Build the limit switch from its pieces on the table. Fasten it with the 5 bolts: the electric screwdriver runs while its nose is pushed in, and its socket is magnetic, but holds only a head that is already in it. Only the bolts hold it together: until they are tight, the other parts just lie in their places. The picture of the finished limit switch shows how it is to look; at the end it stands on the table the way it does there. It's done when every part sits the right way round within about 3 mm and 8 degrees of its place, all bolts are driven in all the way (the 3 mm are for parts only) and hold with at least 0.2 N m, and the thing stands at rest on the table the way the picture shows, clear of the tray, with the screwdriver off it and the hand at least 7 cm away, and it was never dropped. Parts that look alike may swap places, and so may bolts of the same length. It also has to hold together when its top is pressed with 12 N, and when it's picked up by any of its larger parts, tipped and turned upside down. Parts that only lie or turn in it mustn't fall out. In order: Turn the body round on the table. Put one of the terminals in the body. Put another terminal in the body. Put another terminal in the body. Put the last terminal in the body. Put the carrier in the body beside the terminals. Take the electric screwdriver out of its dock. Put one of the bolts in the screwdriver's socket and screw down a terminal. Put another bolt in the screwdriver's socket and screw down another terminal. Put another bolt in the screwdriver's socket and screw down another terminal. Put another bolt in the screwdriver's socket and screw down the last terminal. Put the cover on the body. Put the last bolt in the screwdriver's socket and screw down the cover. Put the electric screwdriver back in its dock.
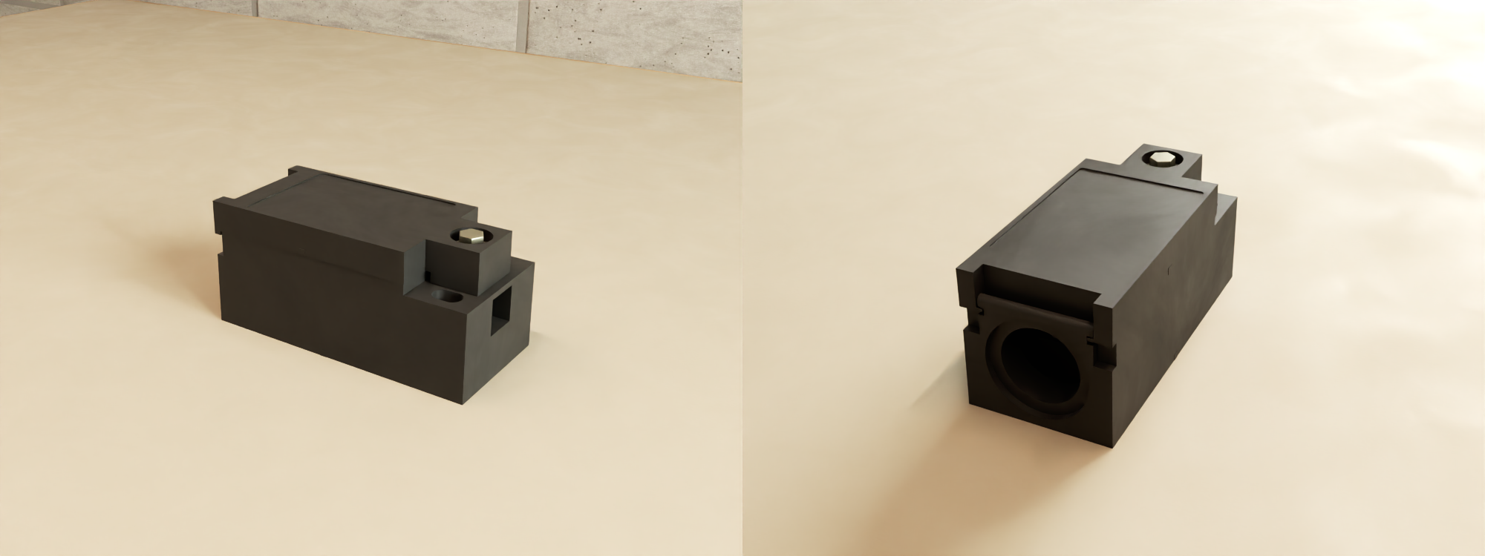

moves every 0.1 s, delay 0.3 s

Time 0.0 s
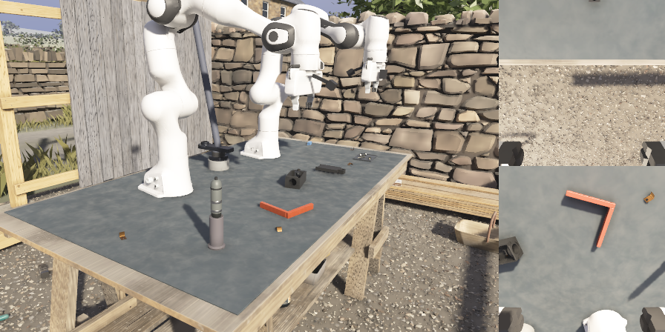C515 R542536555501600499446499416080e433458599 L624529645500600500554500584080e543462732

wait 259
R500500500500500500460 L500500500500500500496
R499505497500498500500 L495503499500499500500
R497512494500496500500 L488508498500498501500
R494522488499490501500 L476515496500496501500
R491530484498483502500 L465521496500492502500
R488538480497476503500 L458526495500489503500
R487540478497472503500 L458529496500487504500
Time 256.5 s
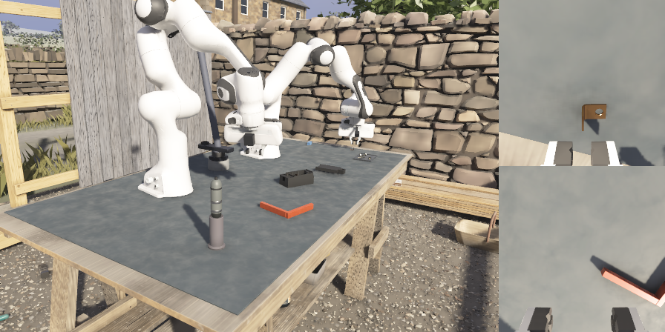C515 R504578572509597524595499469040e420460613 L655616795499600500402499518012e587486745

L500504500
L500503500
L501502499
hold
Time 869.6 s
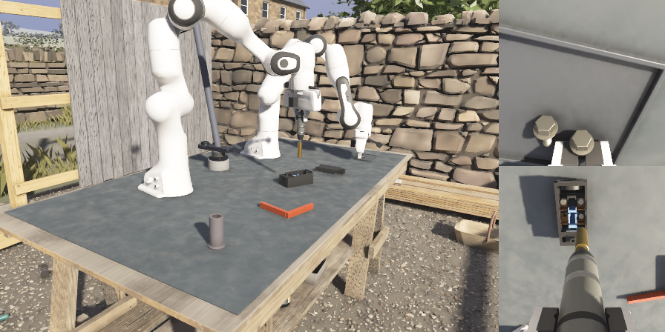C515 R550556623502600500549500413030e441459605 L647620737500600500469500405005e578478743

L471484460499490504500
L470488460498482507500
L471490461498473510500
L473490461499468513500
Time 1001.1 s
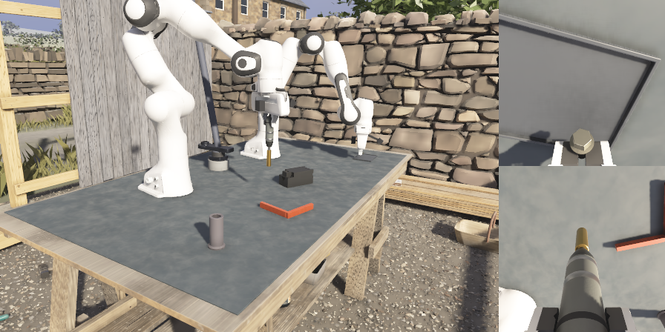C515 R517556589502600499549498413030e407461610 L647615738500600500473500404005e577477745

L464489460501484507500
L464491460502477510500
L464492460503472512500
L463493459505470513500
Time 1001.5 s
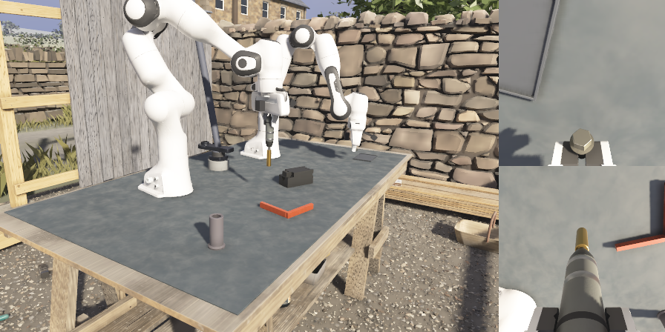C515 R517556589502600499549498413030e407461610 L633608723497600501482500402005e566469741

L463493459506469514500
L462494460507469514500
L462495460509469514500
L463495460510469514500
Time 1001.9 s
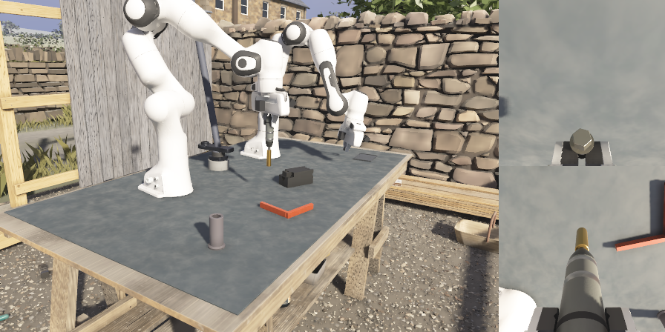C515 R517556589502600499549498413030e407461610 L616605704478598501528508404005e557466736

L464495460512469514500
L464494460513470513500
L463495460515471514500
L463495460516472514500
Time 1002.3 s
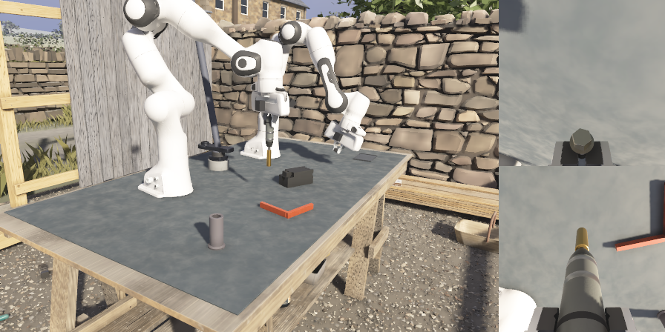C515 R517556589502600499549498413030e407461610 L602603690462592501560526424005e556466732

L464494461517472514500
L464492461518473513500
L465493461520474513500e501508481
L465495461521476513500
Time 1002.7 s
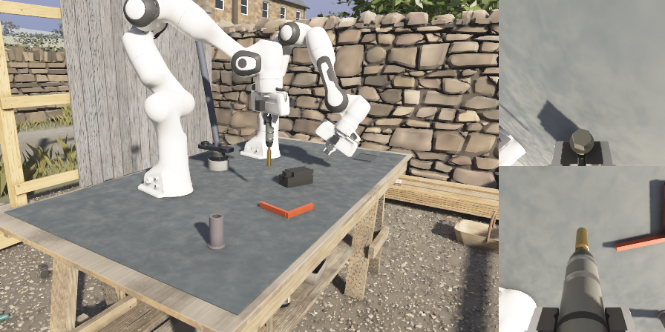C515 R517556589502600499549498413030e407461610 L587601674444583502577552463005e556468727

L465496461522477513500
L464495461523477514500
L463494461524478514500
R500497501 L463493461525479513500
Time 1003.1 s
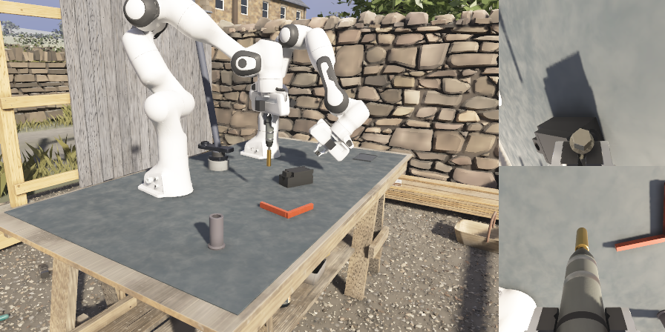C515 R517556589502600499549498413030e407461610 L573598658430571502571570510005e557471719

R500492503 L463493460527481513500
R501486507 L463495460527483513500
R502479514 L464496460528484513500
R503475521 L463496459529484513500
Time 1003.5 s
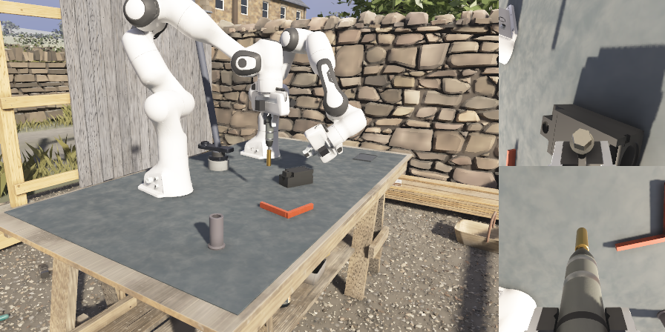C515 R517555590502600499549498413030e406461610 L555595640416554502544566560005e559478709

R506474526 L463495458529486513500
R510477526 L465494458529487513500
R516482524501500501500 L467492459529489513500
R519487520 L470492463526491512500
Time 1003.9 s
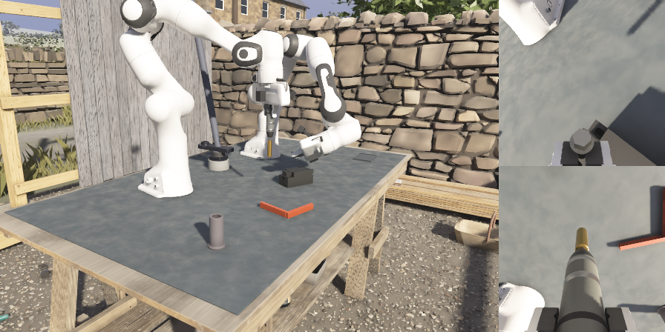C515 R518547596502600499549498413030e403462611 L542593625408540502521543588005e559484702

R517493514 L477495472519493509500
R513497507 L486497482512495506500
R507500502 L494499491506497503500
hold
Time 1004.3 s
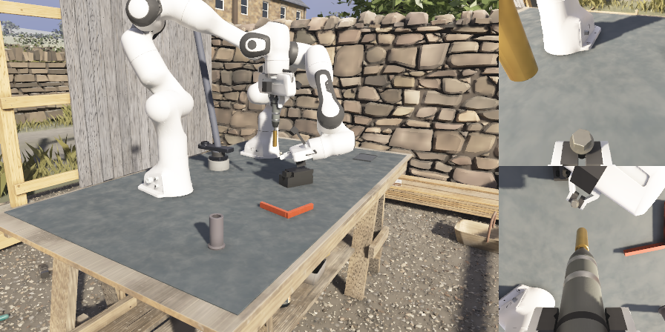C515 R525540606501600500549499413030e407461610 L529590610403523502504507600005e560493693

hold
hold
hold
hold
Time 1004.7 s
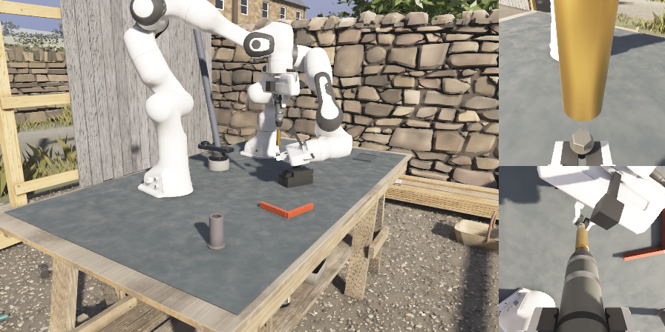C515 R527540607501600500549499413030e410460610 L526590607402519501500499600005e559496691

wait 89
R500501500
R500503500
R499507500
R499510499500500499500
R498511499
R498510499
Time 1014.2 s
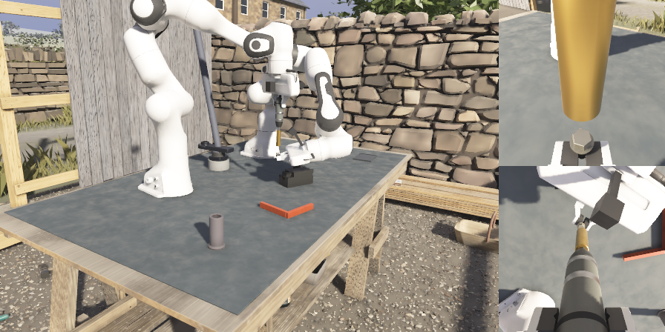C515 R527540607501600500549499413030e410460610 L526590607402519501500499600005e560496691

R499507499501500500500
R500505500
hold
R500500501
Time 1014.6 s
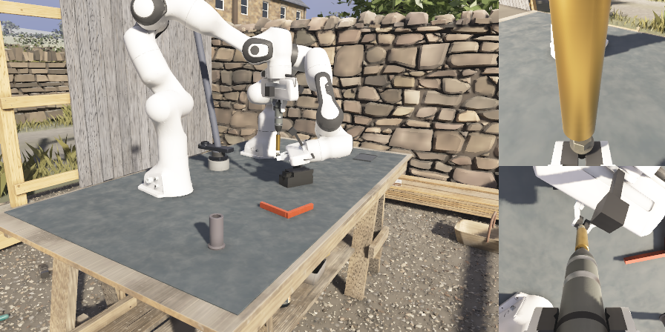C515 R526545606502600500549499413030e411460609 L526590607402519501500499600005e560496691

hold
hold
hold
hold
hold
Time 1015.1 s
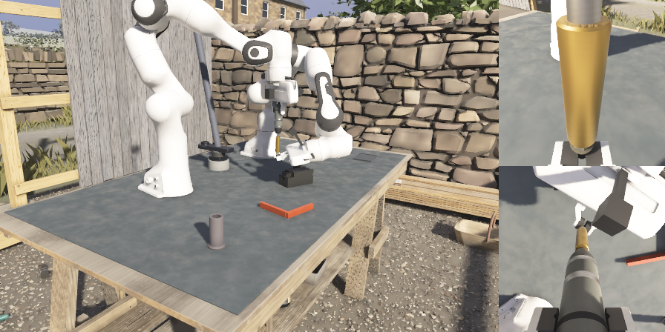C515 R526546606502600501549500413030e411460609 L526590607402519501500499600005e560496691

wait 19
R500500500
hold
R500501500
R500501501
R500502501
R500503501
R499505500
R498506500
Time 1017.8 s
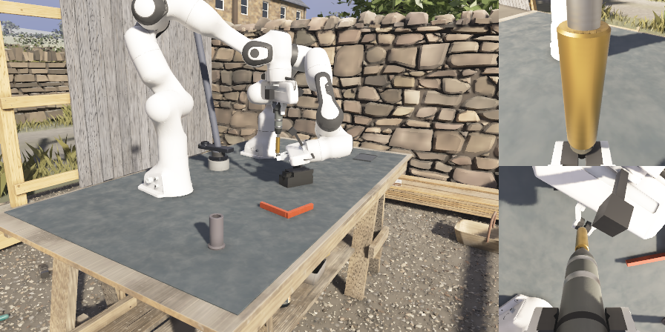C515 R526547606502600501549500413030e411460609 L526590607402519501500499600005e560496691

R498506500
R498505500
hold
hold
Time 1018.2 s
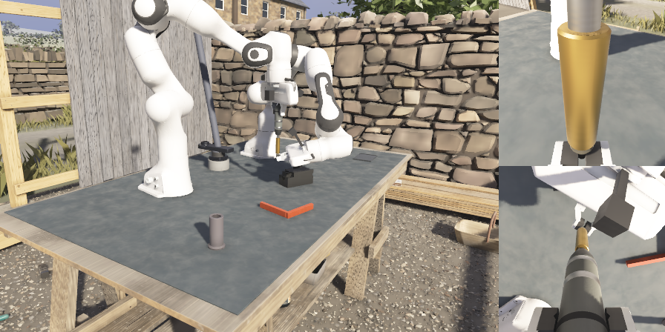C515 R526548607502600501549499413030e411460609 L526590607402520501500499600005e560496691

R499502500
hold
hold
hold
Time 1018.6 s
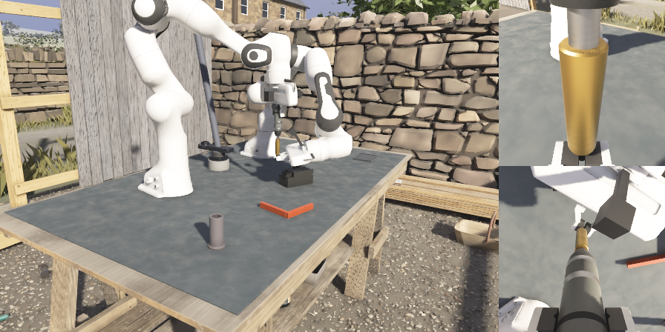C515 R526549606503600501549499413030e411460609 L526590607402519501500499600004e559496691

hold
hold
hold
hold
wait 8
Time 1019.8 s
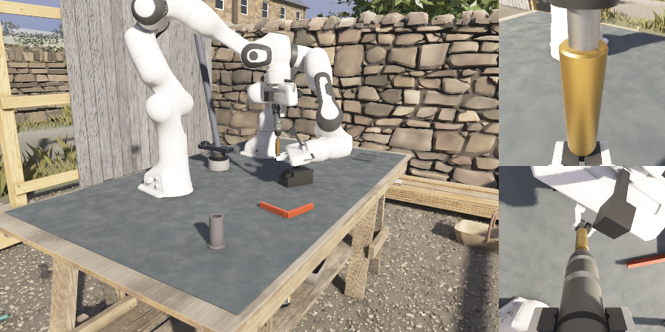C515 R526549606503600501549499413030e411460609 L526590607402519501500499600004e559496691

hold
hold
hold
hold
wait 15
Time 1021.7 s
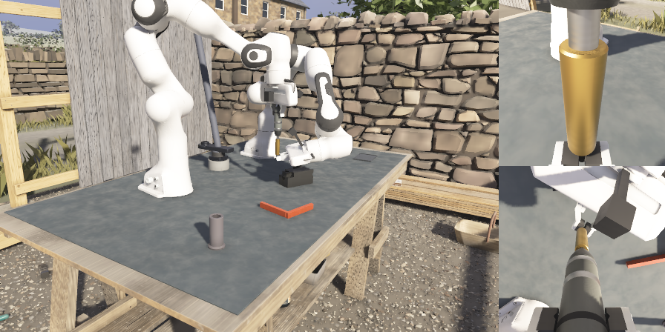C515 R526549606503600501549499413030e411460609 L526590607402519501500499600004e559496691

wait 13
L501499500500500500520
R499501500
R499499500 L500499500
hold
hold
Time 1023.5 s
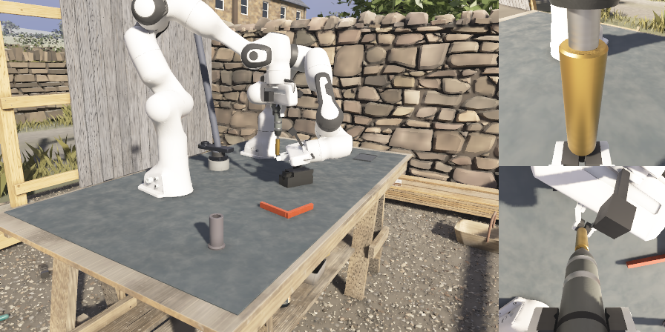C515 R526549606503600501549499413030e411460609 L526590607402519501500499600004e560496691

R501496500 L500500500
R501493501
R500489502 L503500500
R498487503 L507499500
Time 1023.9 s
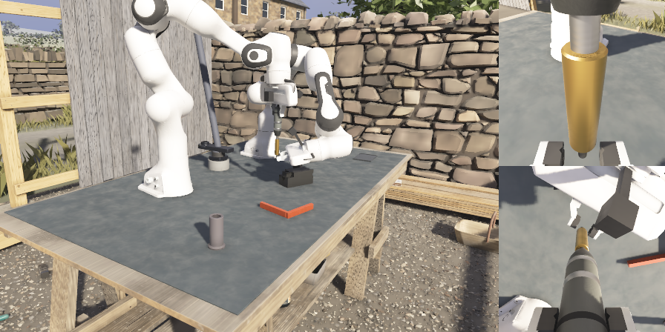C515 R526549606502600501549500413030e411460609 L526590606402519501500499600024e559496691

R502492509 L516499502
R507501517 L523499505500498499500
R516516523 L532501512501494497500
R523525525499500499500 L536502518501491495540
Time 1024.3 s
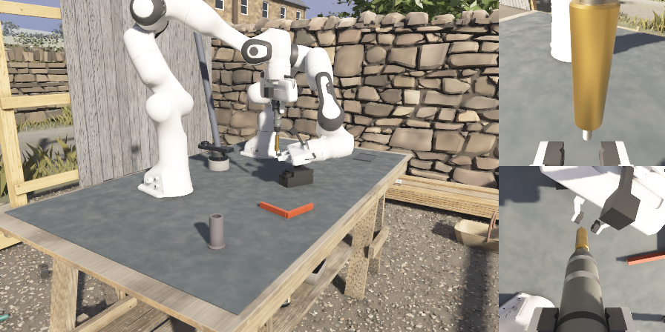C515 R526545607502600501549500413030e410460609 L528589606402519501500499600024e560496691

R524532522 L541507525502486493540
R521532518 L540512530502482491540
R514528512 L538517534502480490540
R508521507 L534519536502479490528
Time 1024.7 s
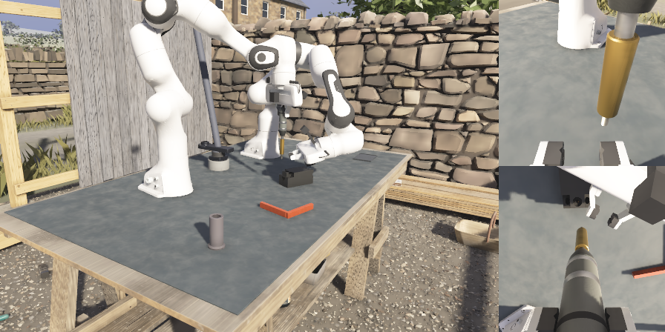C515 R533552617502600500549499413030e418459609 L542590612403524491490498600026e563493695

R503512503 L529522534502481491500e494483516
L524523529502483492500
L513521522502489494500
L506516516501493496500
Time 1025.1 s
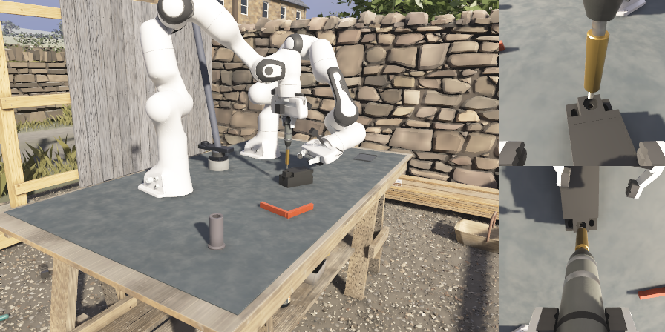C515 R538563621503600500549499413030e432459607 L558598628416538462459499591076e562482707

L500508508
R501499500 L500503502
hold
hold
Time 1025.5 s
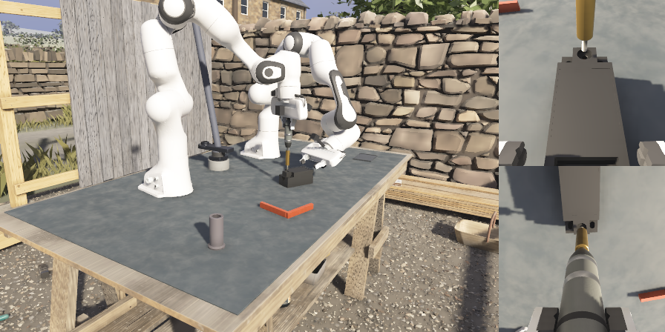C515 R538563622503600500549499413030e432459607 L562605635423544453448501585076e562480708

hold
hold
hold
hold
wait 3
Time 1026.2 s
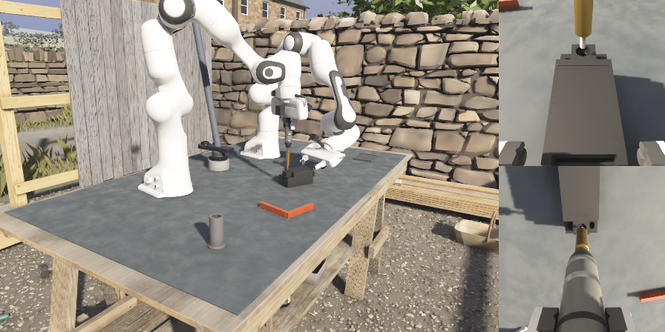C515 R538563622503600500549499413030e432459607 L562605635423544453448501585076e562481708

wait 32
L498501499
L495502497
L491505495
L488508495
L488510495501500500500
L489509495
L492506495
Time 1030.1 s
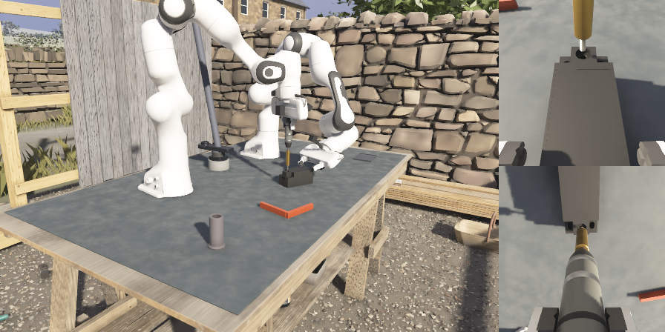C515 R538563622503600500549499413030e432459607 L558607633423544453448501586076e562482706

L494504496
L497503498
hold
hold
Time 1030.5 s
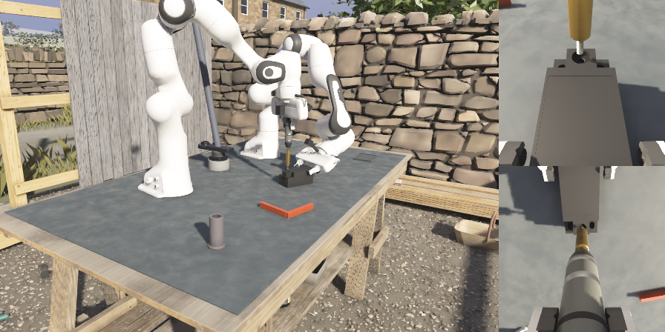C515 R538563622503600500549499413030e432459607 L555610632423544454448500586076e561483705

L500499500500500500460
L500499500500500500460
L500500500500500500460
L500500500500500500460
L500500500500500500490
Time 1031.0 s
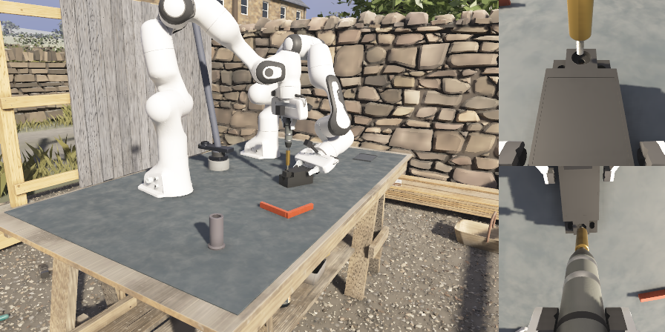C515 R538563622503600500549499413030e432459607 L555610631423544454448500586076e561483704

L500500500500500500490
L500500500500500500490
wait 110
R499500500
R499501499
R499504499
R499506499501500501500
R498505499
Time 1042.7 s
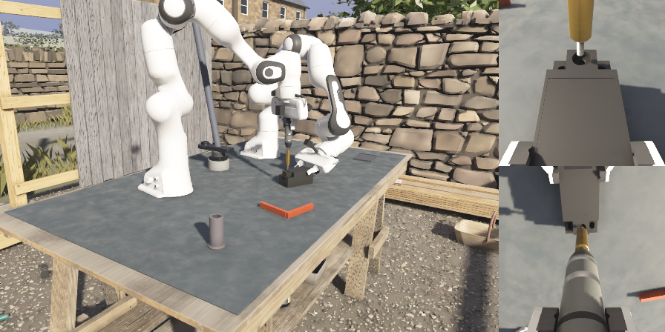C515 R538563622503600500549499413030e432459607 L555610631423544454448500586061e561483704

R499503500
hold
R500500500
hold
